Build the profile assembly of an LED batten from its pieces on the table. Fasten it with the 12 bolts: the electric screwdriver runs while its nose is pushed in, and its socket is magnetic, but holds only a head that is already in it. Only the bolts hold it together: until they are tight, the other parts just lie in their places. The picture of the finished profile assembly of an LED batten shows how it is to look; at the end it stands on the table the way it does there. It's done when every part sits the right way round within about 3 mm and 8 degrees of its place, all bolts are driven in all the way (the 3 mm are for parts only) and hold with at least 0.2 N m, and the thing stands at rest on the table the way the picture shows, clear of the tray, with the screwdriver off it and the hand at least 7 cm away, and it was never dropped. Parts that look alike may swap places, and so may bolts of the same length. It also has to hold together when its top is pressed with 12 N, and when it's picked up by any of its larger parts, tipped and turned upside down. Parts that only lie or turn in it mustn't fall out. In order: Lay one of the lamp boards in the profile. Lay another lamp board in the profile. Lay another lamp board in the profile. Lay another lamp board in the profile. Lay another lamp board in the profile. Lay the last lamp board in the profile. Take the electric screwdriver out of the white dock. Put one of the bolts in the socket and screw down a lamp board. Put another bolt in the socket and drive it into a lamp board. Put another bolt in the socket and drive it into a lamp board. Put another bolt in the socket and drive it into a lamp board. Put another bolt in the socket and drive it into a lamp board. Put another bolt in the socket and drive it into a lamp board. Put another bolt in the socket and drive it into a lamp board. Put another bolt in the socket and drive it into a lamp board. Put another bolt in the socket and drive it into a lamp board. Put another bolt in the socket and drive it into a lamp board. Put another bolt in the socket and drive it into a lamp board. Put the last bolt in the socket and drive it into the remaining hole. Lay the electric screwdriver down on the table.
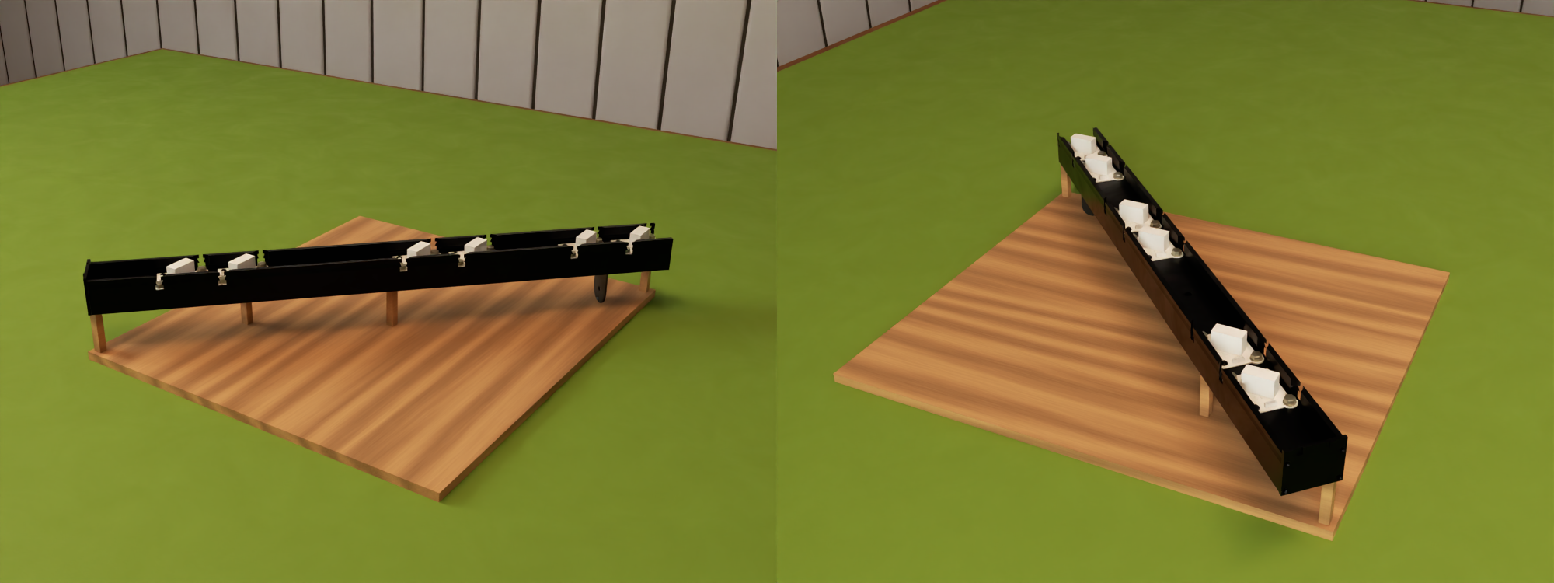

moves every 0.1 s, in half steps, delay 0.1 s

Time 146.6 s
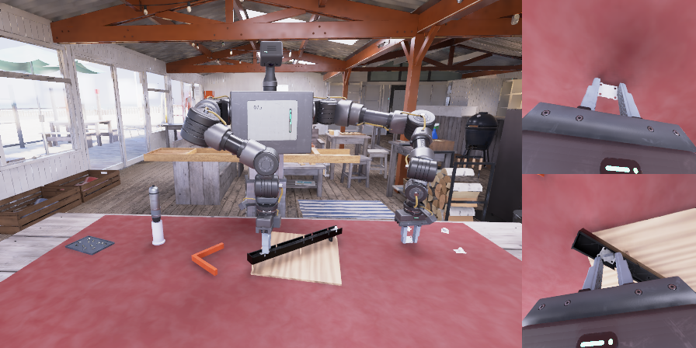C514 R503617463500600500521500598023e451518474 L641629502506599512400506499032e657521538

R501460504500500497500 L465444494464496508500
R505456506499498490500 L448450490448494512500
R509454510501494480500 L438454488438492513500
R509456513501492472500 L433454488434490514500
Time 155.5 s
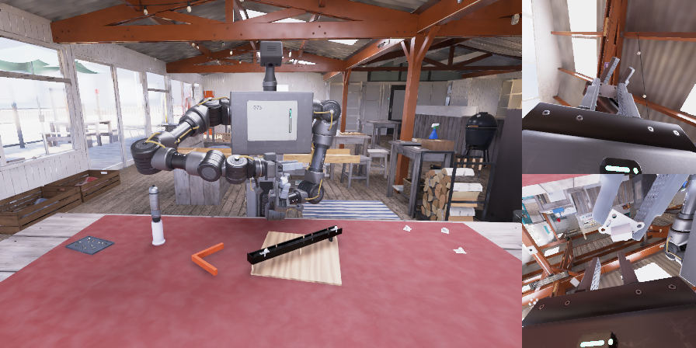C514 R532551489596498528472501596033e403544490 L522565491516421440500440580032e557603576

R500500500501500501497
hold
R492500500497498508500
R476504495492496518500
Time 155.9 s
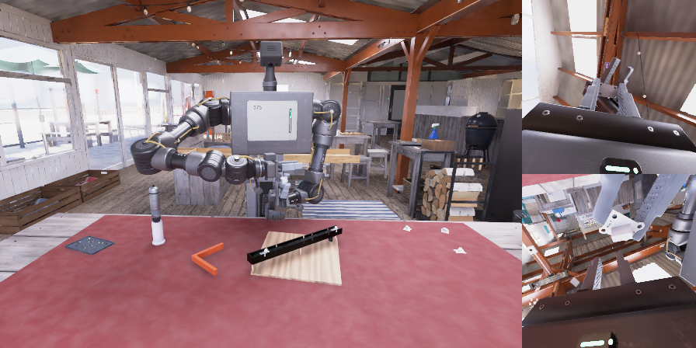C514 R531552489596499528472501596027e403543490 L522565491516421440500440580032e557603576

R459512491486492532500
R445524493482488546500e475402485
R441532500480488553500
R442540507480488553500
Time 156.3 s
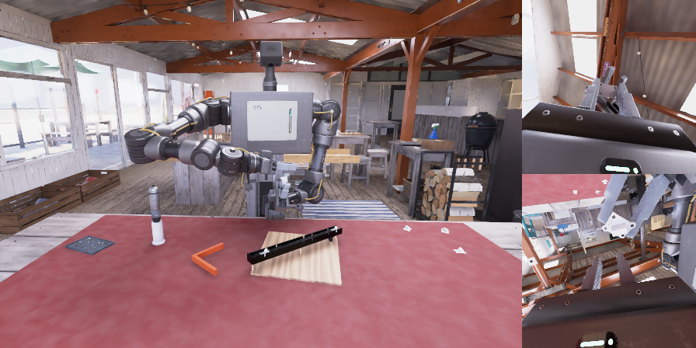C514 R521555488590529532465503594027e398527488 L522565491516421440500440580032e557602576

R455542513485490543500
R474534510490492531500
R491522508494496517500
R498510504497498508500
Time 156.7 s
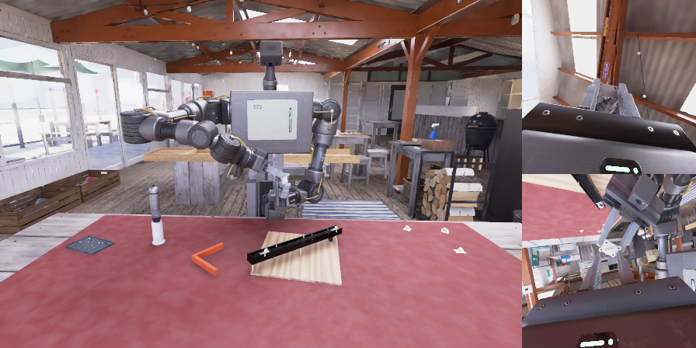C514 R515562489580550534460502592027e399518486 L522565491516421440500440580032e557603576

hold
hold
hold
hold
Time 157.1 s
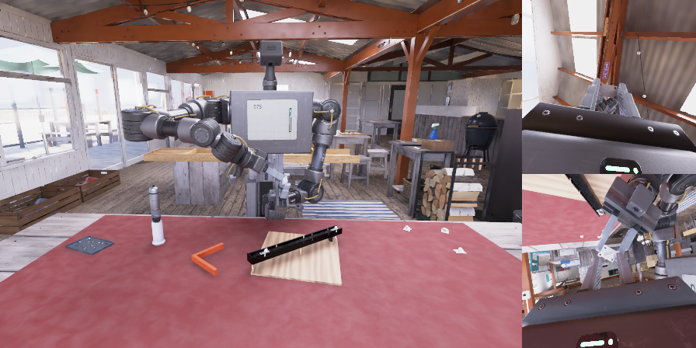C514 R515563490579552534460502592027e400517485 L522565491516421440500440580032e557603576

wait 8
R506504503
R510506505
R513508505497500500500
R511506503
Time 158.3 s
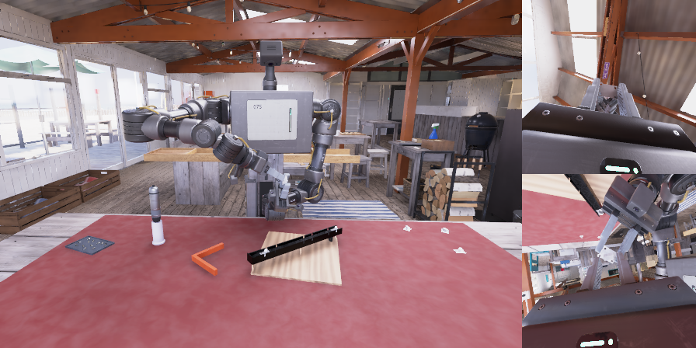C514 R517564490579552533460502592027e401518485 L522565491516421440500440580032e557603576

R508504503
hold
hold
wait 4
R500500500500500500497
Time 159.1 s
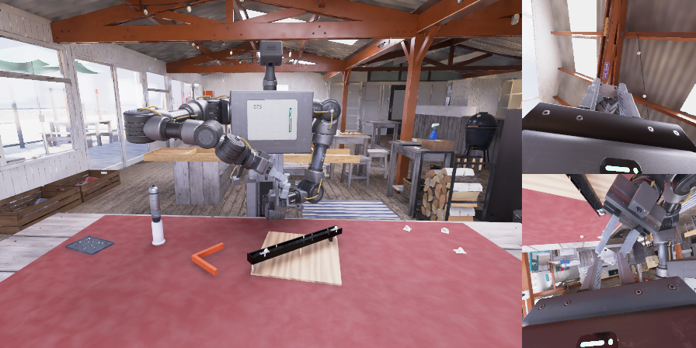C514 R518564491579552533460503592027e402519484 L522565491516421440500440580032e557603576

R500500500500500500496
hold
R500500500500500500497
hold
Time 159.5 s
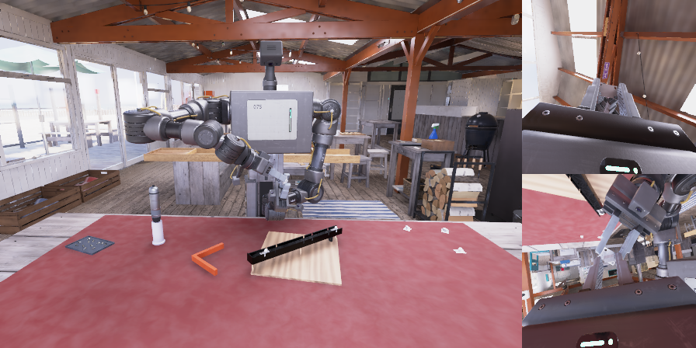C514 R518564491579552533460503592020e402519484 L522565491516421440500440580032e557603576

R500500500500500500497
hold
R500500500500500500497
hold
hold
R500500500500500500496
R500500500500500500509
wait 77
L500500500500500500515
L500500500500500500511
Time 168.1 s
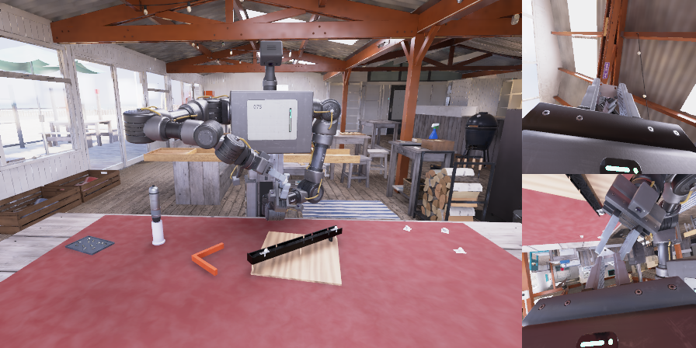C514 R517564491579552533460503591017e402519484 L522565491516421440500439580032e557603576

hold
hold
hold
Le508504488
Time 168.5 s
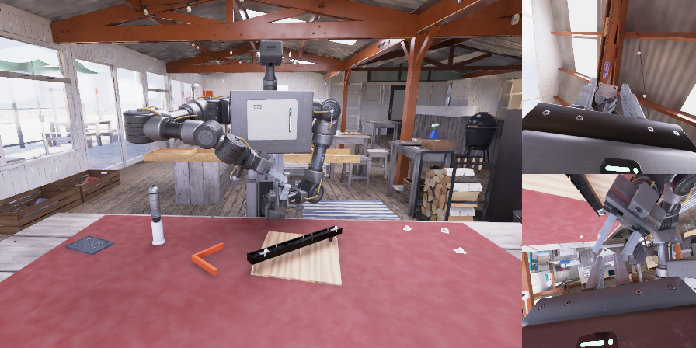C514 R517564491579552533460503591017e402519484 L522565491516421440500439580043e557603576

Re501492499 Le510504478
R500498500 L501500501e510502475
R496496498 L498514513
R492494497 L496528522501500501500e480500534
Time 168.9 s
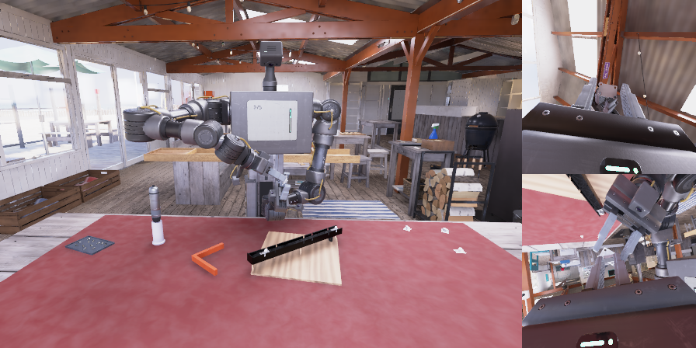C514 R517564491579552533460503591017e402517484 L522566492516422440500439580043e558603573

R486492494 L511520515511490503500e479500551
R482492492 L534496496521478505503
R485500489500504506500 L557464470529468506500e504502507
R491510487499506511500 L569446451534466507497
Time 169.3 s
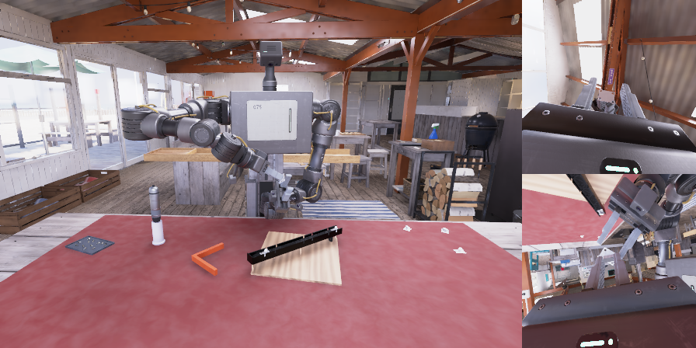C514 R514563489578553532460502592017e399516486 L527566491526430434492430571046e556603580

R496520487499508517500 L582444447535464512497e500498467
R499526487499510520500 L593458456533464516500e500496452
R499530484499512523500 L606480471521474529500e502496455
R499534484497514524500 L614502483505484544497
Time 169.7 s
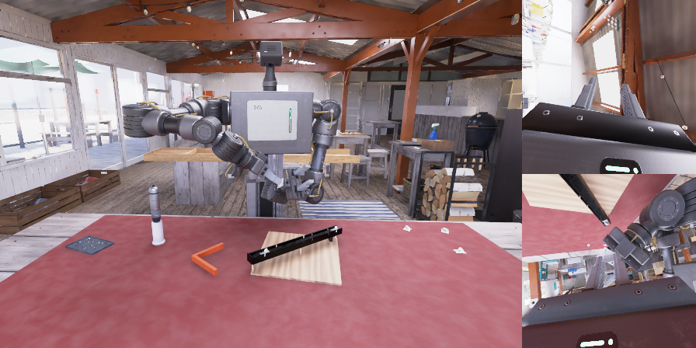C514 R513568486573563527467498594017e402513484 L545557482549449429488416552043e557603572

R499534484497514524500 L616524494493490552500
R501532486497514524500 L616538503492492551500
R499532484497512524500 L612546507492492548497
R499532482497512524500 L610548508492492548500e497502524
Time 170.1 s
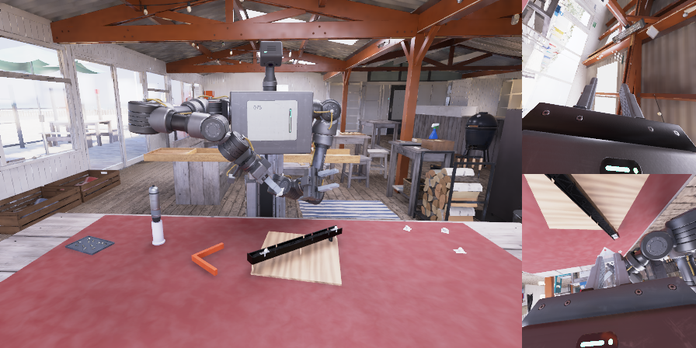C514 R513574483564574520476495597017e409511481 L568563482567466434513418556037e558603573

R499534482497512524500 L612550507490492549500
R498532483497514524500 L609548507492492548500e498500518
R498534483497514524500 L609548507492492548500e498500513
R499532484496514522500 L604548508492492548500
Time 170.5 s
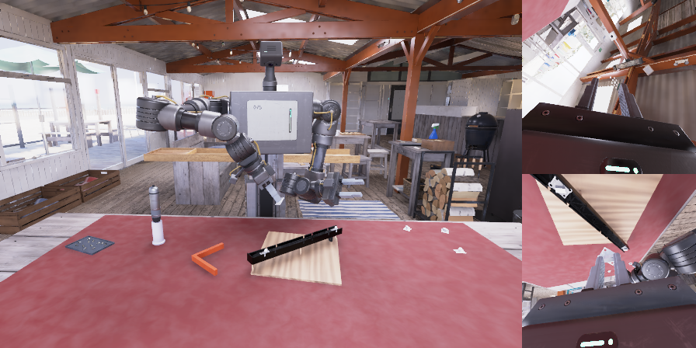C514 R513581479552584513486493599017e417508478 L590573483578486440535429562037e558603577

R498534486497512524500 L606550507492492548503e501502501
R498534486497512524500 L607550505493492549497e500500497
R499532484497512524500 L606550509493494549500e499500496
R499530484497514524500 L601550516492494548497e507500493
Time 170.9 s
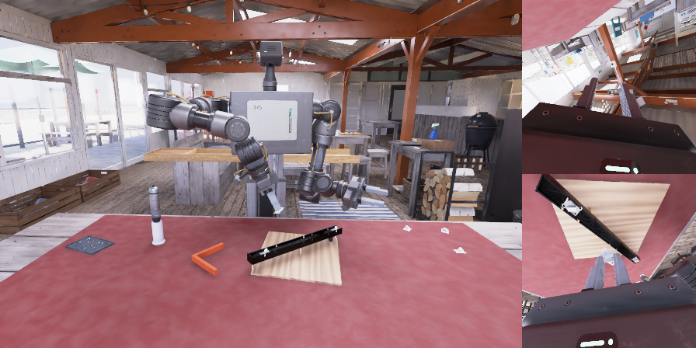C514 R513588476539592508496493600017e427507476 L611583484582510444552448567036e558603576

R497530484497514524500 L598552527492490545497
R495530486499514523500 L596550537492488542500e531504499
R495532486497512524500 L591550550491484535500
R497532484497512524500 L582548561493480528500
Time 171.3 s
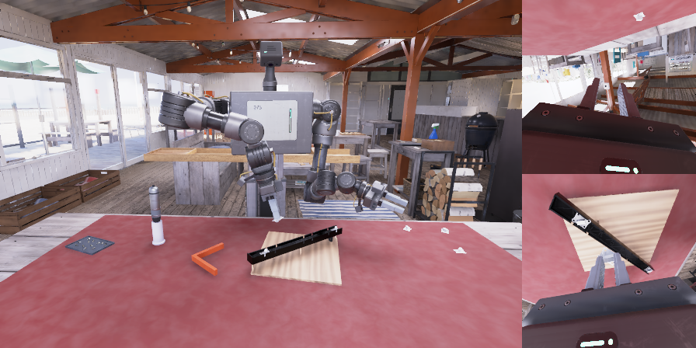C514 R512594473524597504506494600017e438506474 L630593491580530449559468574033e564604577

R498530486497512524500 L577548573492478524500
R498530486498514521500 L574546579493478522497e511502533
R498528489498512521500 L573548580492478521508
R496526490498512521500 L570548580492476521500
